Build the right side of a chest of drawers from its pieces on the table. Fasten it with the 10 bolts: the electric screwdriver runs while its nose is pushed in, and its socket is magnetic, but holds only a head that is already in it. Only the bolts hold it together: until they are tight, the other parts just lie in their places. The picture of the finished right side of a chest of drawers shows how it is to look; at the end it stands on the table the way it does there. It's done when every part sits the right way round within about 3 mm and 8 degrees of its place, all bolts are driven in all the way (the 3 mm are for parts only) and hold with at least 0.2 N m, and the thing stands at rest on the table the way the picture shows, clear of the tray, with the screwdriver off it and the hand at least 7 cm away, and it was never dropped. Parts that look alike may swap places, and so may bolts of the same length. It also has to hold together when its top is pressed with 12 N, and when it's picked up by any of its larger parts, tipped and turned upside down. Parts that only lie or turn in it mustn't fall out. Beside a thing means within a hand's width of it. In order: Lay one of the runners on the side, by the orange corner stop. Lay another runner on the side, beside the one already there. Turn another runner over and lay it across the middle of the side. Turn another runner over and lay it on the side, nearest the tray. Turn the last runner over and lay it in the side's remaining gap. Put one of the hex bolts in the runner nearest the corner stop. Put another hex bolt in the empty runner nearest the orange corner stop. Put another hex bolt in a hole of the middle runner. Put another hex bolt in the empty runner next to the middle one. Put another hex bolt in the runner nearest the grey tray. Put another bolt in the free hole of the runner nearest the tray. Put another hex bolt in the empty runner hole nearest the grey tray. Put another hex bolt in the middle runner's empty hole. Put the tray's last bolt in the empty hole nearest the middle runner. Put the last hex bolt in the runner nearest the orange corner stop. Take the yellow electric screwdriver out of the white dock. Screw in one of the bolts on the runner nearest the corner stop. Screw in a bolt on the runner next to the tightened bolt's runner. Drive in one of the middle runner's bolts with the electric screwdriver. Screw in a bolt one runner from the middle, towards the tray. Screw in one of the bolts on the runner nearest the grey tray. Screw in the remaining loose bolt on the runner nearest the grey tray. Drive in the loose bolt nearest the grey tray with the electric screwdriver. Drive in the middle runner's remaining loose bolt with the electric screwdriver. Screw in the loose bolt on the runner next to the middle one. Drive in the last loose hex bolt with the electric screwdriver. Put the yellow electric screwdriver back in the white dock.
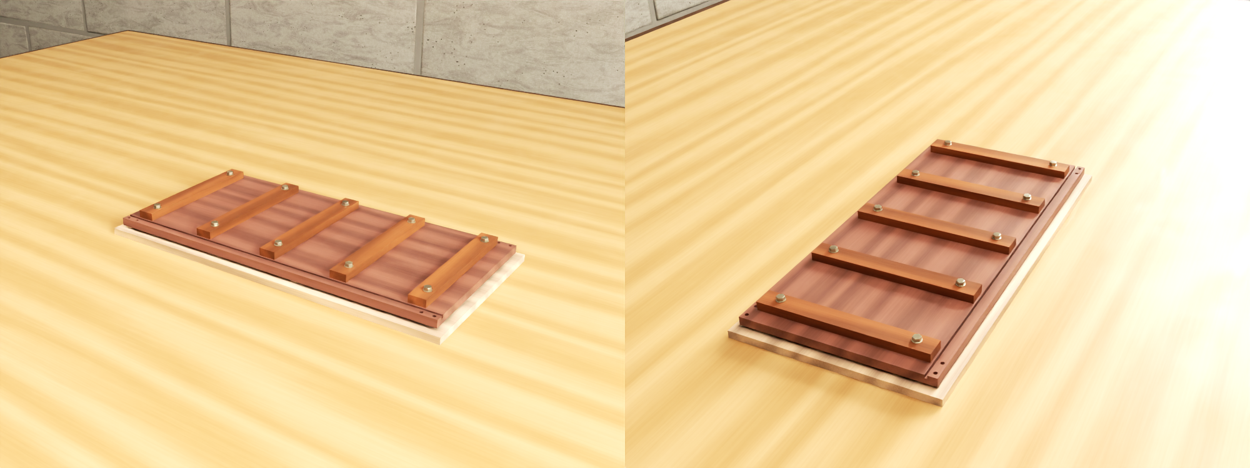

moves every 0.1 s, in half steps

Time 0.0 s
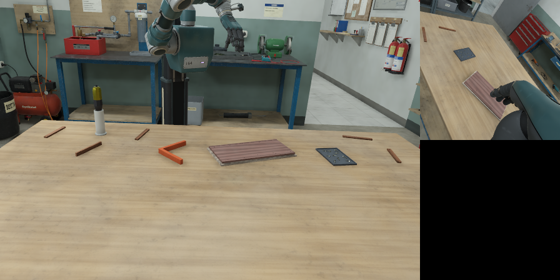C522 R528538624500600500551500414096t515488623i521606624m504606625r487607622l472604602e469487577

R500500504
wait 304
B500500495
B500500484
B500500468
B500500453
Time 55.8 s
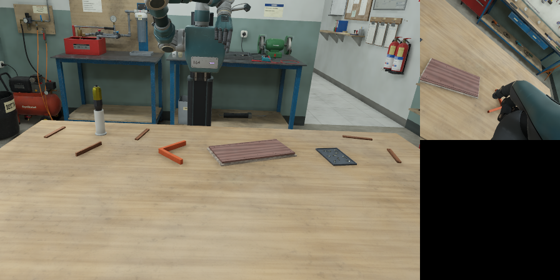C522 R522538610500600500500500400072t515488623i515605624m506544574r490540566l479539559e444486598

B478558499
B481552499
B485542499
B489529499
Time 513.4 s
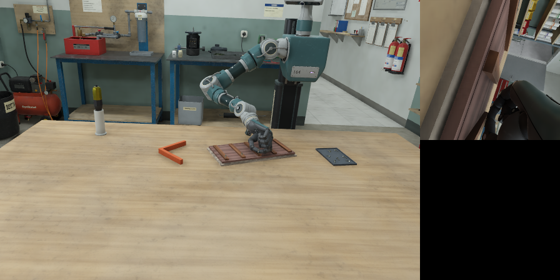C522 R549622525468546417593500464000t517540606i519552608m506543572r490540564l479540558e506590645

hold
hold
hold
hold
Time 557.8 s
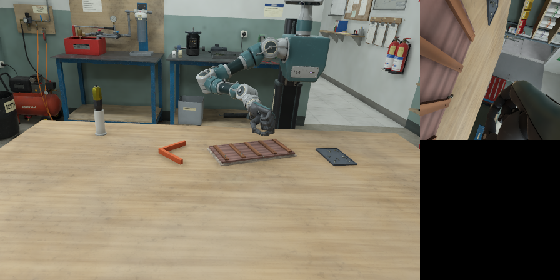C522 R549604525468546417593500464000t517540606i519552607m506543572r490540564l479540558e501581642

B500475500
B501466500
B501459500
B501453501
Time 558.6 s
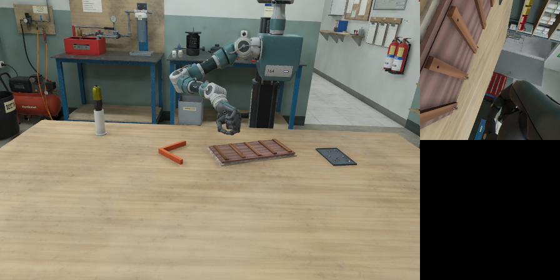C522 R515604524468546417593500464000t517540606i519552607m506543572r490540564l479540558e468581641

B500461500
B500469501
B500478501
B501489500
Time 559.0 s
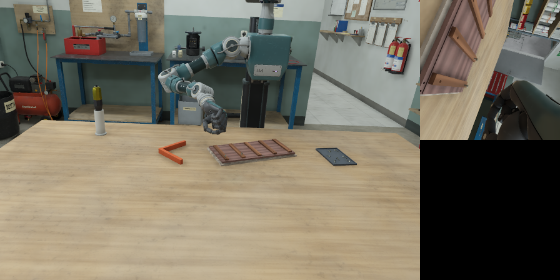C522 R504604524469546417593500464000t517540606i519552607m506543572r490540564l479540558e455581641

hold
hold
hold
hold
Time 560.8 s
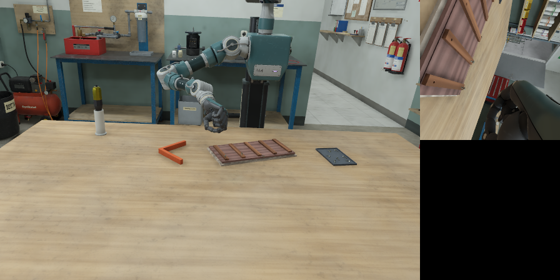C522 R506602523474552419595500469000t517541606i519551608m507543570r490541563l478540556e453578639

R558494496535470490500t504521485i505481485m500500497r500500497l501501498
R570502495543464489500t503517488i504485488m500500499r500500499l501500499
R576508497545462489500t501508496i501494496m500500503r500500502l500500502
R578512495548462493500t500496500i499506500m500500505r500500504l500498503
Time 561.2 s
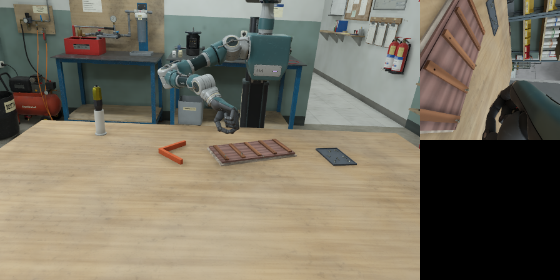C522 R520604522496575434600499493000t517542605i519550607m507543570r490541562l479540556e456573625

R578518495548462495500t500498501i499504501m500500505
R580520493548460499500t500492501i499508501l500500502
R580522491546462501500t500497501i499503501r500500502
R579526489546462505500t500495500i499505500
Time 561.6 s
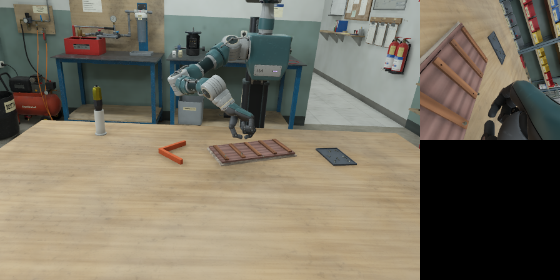C522 R536610521510592463598497519000t517536606i518558608m507543574r490541565l479539559e470576606

R580534491547464509500t500497500l500500501
R580538491545464511500
R578542491543466513500i500501500
R562540494533474512500
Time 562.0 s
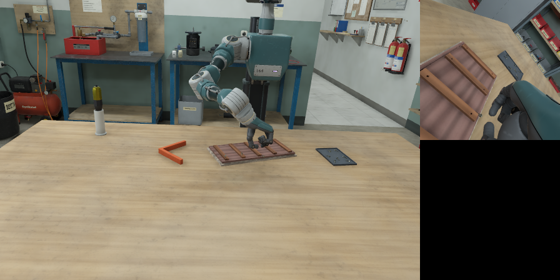C522 R552618520509599495591494542003t517534606i518560608m507543574r490541566l479539560e495573587

R542536497523482510500
R518522501511492507500
hold
R500500502
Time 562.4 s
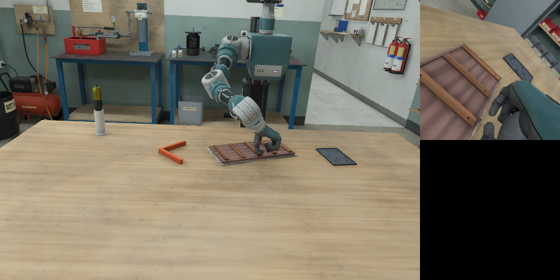C522 R555622520505600503588494546003t517534606i518560608m507543574r490541566l479539560e508571581

R500500502500500500500
hold
hold
hold
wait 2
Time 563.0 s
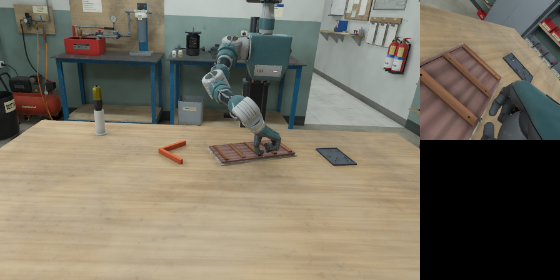C522 R555622520505600503588494547003t517534606i518560608m507543574r490541566l479539560e509571581

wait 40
R502500504
R502502506
R501506510
R501506510
R501506508
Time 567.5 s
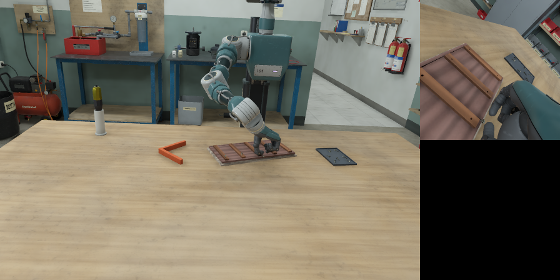C522 R555623521505600503588494547003t517534606i518560608m507543574r490541566l479539560e508572582

R502508506
R502510506
R502510504
R500508502
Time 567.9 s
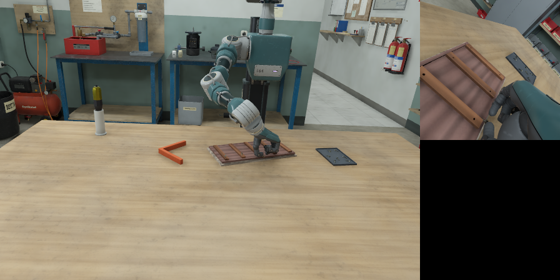C522 R555625522505600503588494547003t517534606i518560608m507543574r490541566l479539560e507573582

R500508502
R500506502
R502504502
R502504502
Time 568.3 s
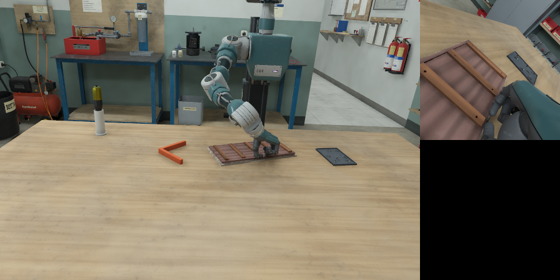C522 R555627522505600503588494547003t517534606i518560608m507543574r490541566l479539560e508573582

hold
R502498502
R502498504t500500501
hold
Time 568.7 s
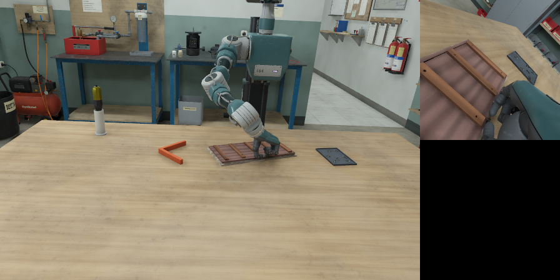C522 R555627522505600503588494547003t517534606i518560608m507543574r490541566l479539560e508573582

hold
hold
hold
hold
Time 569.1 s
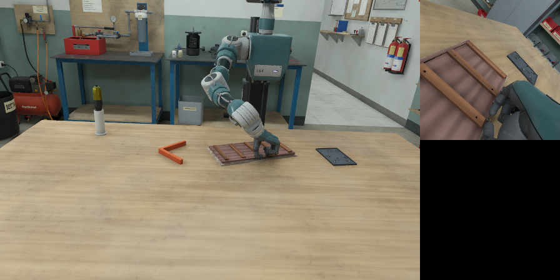C522 R555627522505600503588494547003t517534607i518560608m507543574r490541566l479539560e508573582

hold
hold
hold
hold
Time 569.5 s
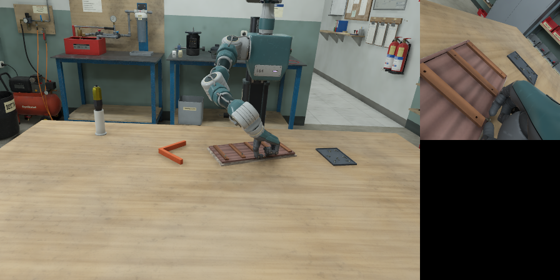C522 R555627522505600503588494547003t517534607i518560608m507543574r490541566l479539560e508573582

hold
hold
hold
hold
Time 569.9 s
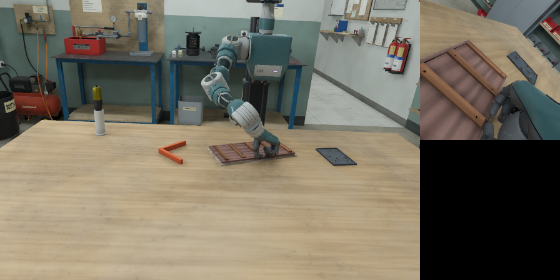C522 R555627522505600503588494547003t517534607i518560608m507543574r490541566l479539560e508573582

hold
hold
hold
hold
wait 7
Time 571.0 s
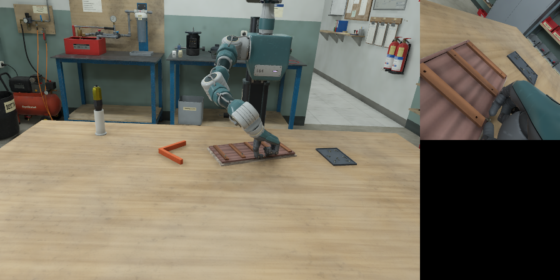C522 R555627522505600503588494547003t517534607i518560608m507543574r490541566l479539560e508573582

hold
hold
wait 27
R500498500i500499500
Rt500501499
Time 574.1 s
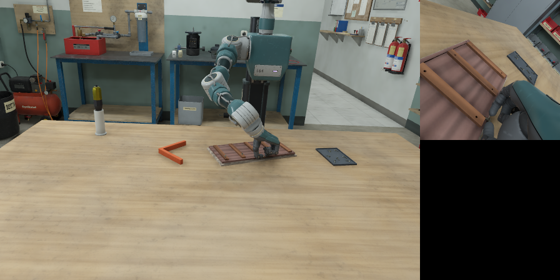C522 R555627522505600503588494546003t517534607i518560608m507543574r490541566l479539560e508573582

Rm500500499r500500499l500500499
Rm500500498r500500498l500500498
hold
Ri500499500m500500498
Rr500500499
hold
Rt500501500
Rl500500499
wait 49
R504498506
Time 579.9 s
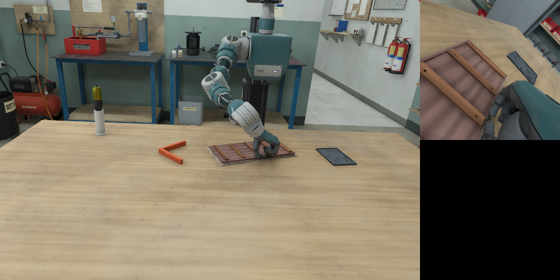C522 R555627521505600503588494547000t517536606i518558608m507543571r491541564l478539557e508573582

R509498507
R513496507
R513496507500502500500
R515496507500504500500
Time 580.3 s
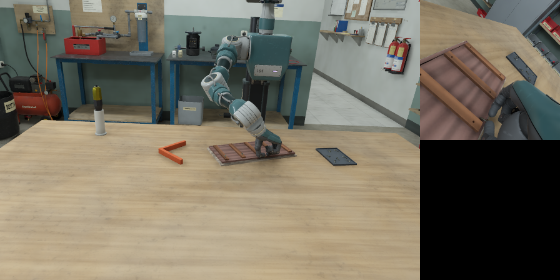C522 R557626523505600503589494546000t517536606i518558608m507543571r491541564l478539557e508574582

R513496507500504500500
R511496507498506500500
R509496507500508500500
R504498506500510500500
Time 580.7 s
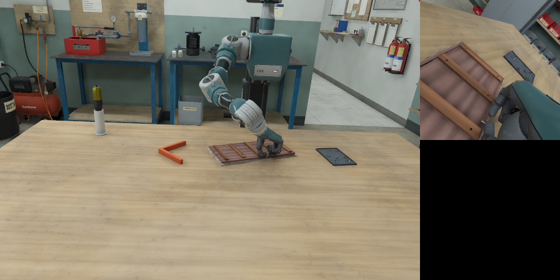C522 R559626524505600503591494542000t517536606i518558608m507543571r491541564l478539557e506575583

R504498504500510500500
R502498504500510500500
R500498504500512500500
R500500504500512500500
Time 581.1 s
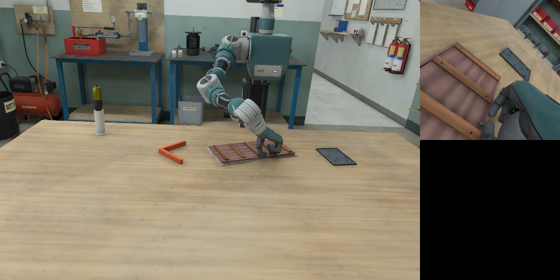C522 R559625524505600502594494534000t517536606i518558608m507543571r491541564l478539557e503576585

R502500506500512500500
R502498504500510500500
R500498504498510500500
R500498504498510500500
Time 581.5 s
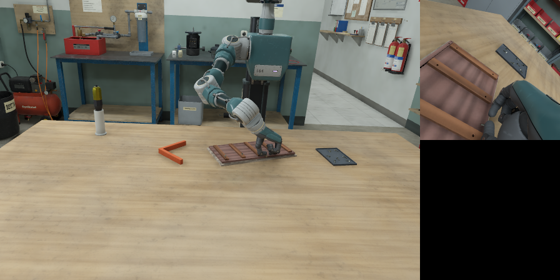C522 R559626524506600501596494528000t517536606i518558608m507543571r491541564l478539557e501578586

R502498506500512500500
R502498506500512500500
R500498506500512500500
R500498504500512500500
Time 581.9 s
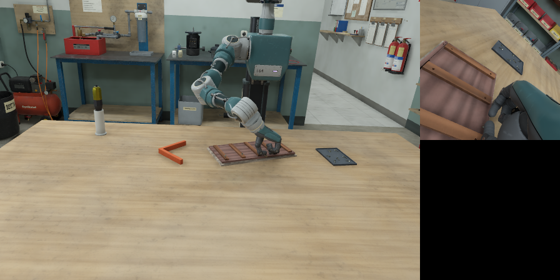C522 R559625525506600501598494520000t517536606i518558608m507543571r491541564l478539557e498579588

R500500504500512500500
R502500504500516500500
R500500504500524500500
R500498504500532500500
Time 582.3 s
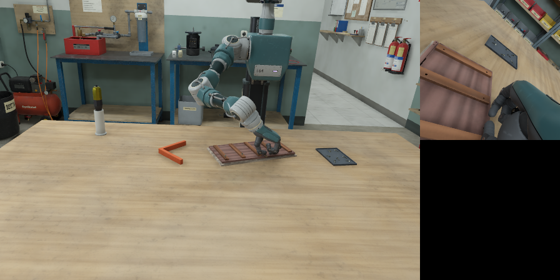C522 R559625525506600500600494506000t517536606i518558608m507543571r491541564l478539557e494581591

R498498504500538500500
R500500506500542500500e464506524
R500500504498544500500
R500500504498542500500
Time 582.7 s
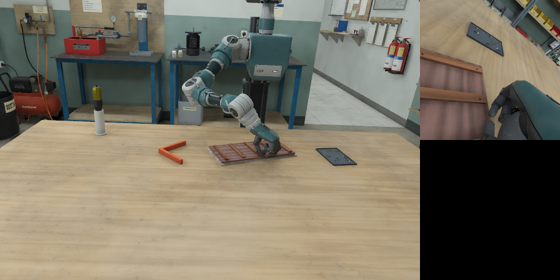C522 R558626526505600498597494477000t517536606i518558608m507543571r491541564l478539557e487582596

R500500504500542500500
R500498504500542500500
R500500504500544500500
R500498504500540500500
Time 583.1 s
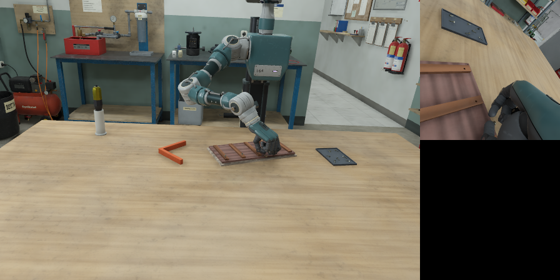C522 R558626526505600497586494450000t517536606i518558608m507543571r491541564l478539557e482584600

R500500504500536500500
R500500502500530500500
R500500502500522500500
R498500502498516500500
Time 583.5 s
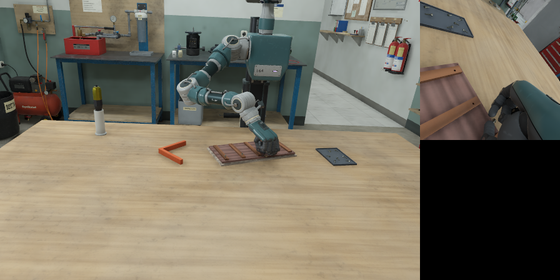C522 R558626526504600496575494434000t517536606i518558608m507543571r491541564l478539557e481585602

R498500502498514500500
R500500502500516500500
R500500502500516500500
R502500502500514500500
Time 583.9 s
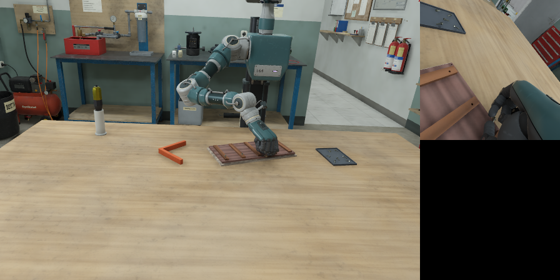C522 R557626526504600495568494427000t517536606i518558608m507543571r491541564l478539557e480586603

R500500502500512502500
R500500502500510502500
hold
hold
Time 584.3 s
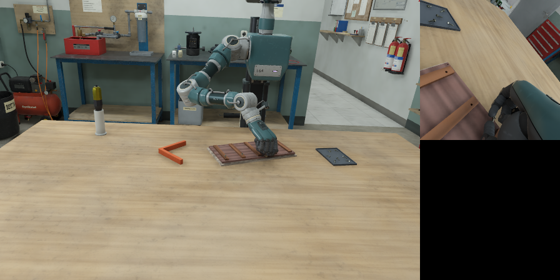C522 R557626526503600495563494423000t517536606i518558608m507543571r491541564l478539557e481587604

Rt500499501m500500502r500500501l500500502
R502494502i500501500m500500503r500500502
R502488502l500500502
R498482500t500499500
R494482498
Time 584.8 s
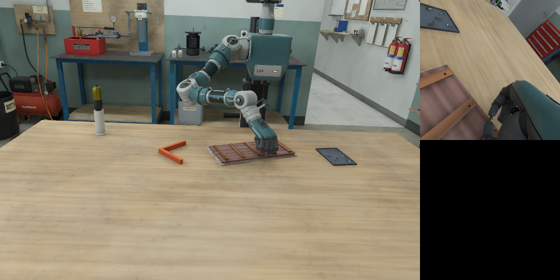C522 R557624526503600495564494423001t517535606i518559608m507543574r491541565l478539559e480586603

R494486496
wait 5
R502498502
hold
hold
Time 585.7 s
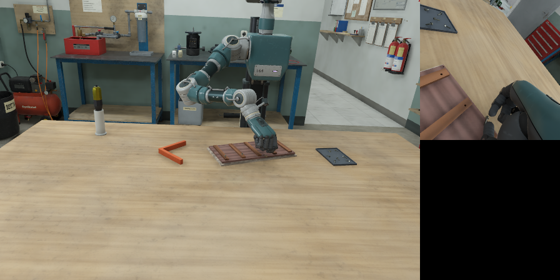C522 R556623525503600495564494423002t517534606i518559608m507543574r490541565l478539559e480585603

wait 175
R502496502500494500500
R502488502500484500500
R502484500500472500500
R504484498500458500500
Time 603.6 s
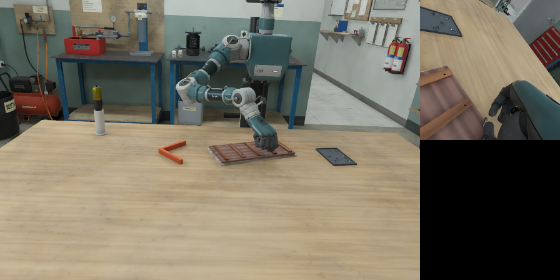C522 R556621525504600496571494430002t517534606i518559608m507543574r490541565l478539559e480583602

R504486498500448500500
R506488498500444498500
R506490496500442498500t500501500i500499500
R506494496500442500500
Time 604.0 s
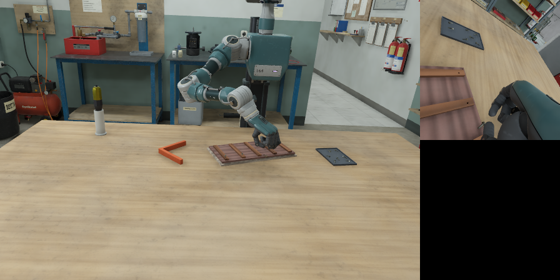C522 R557619525505600497590494456002t517534606i518559608m507543574r490541565l478539559e483581598

R506496496500442500500
R504498498500442500500t501504498i501497498m500500498r500500499l501500499
R504498498500440500500t501506497i501495497m500500497r500500497l501500497
R504498498498440500500t501508496i501493496m500500497
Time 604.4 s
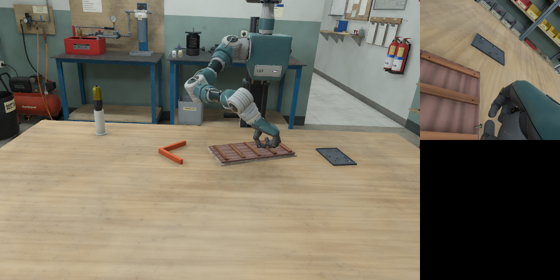C522 R557618524506600500600494500000t518538605i519556606m507543572r491541564l479539558e491578591

R506500498500442500500i501495498m500500497r500500497
R506502498500442502500t499496503i499504503m500500502r499500502l500500502
R506504498500444502500t499495503
R506508498500446502500m500500504r500500502
